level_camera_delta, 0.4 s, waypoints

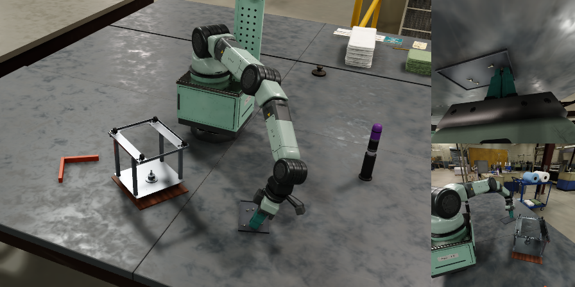R 161 1004 1165, -37 93 8, -19 0 -98, 6. Camera 1026, 2 53 85, 100 -4 0

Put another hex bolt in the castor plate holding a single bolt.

R477490505498496475497
